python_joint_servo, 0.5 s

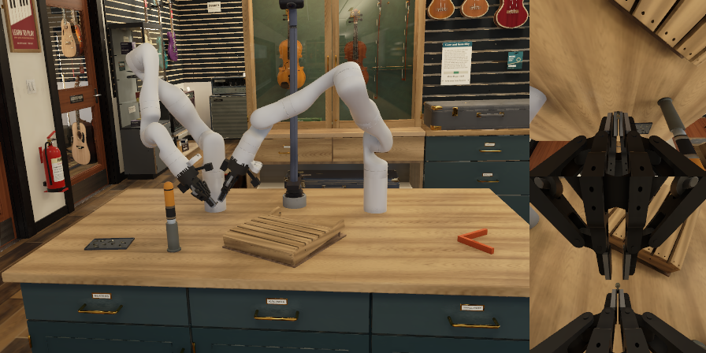R joints -57 36 -43 129 -20 37 125, 340 -275 122, -1 61 -79, 100 0 0, 2. L joints 21 55 -64 93 58 37 169, 339 -225 148, 0 -50 -87, 100 0 0, 14. Camera 2002 176 633, -96 -14 -24, -14 99 -4
right.servo_j([-0.998, 0.627, -0.756, 2.259, -0.348, 0.644, 2.176])
right.gripper.move(0.002)
left.servo_j([0.364, 0.953, -1.109, 1.622, 1.020, 0.651, 2.949])
left.gripper.move(0.014)

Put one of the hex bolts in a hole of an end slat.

right.gripper.move(0.000)
left.servo_j([0.389, 0.978, -1.095, 1.594, 1.023, 0.661, 2.953])
